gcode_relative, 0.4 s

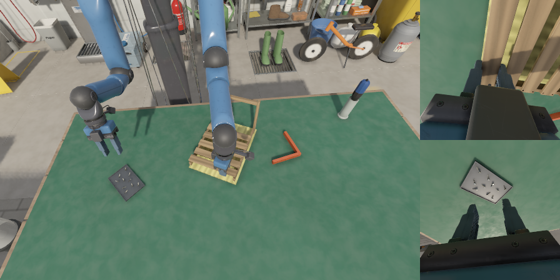R 497 -300 157, 34 0 -94, 20 98 8, 44. L 651 105 69, -1 0 -100, -78 62 0, 29. Base. Camera 1011 0 802, -57 9 -81, 25 97 -6

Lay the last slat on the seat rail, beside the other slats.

T2 G91 G1 X0.7 Y0.0 Z-11.4 A0.0 B0.0 C0.5 S0.0
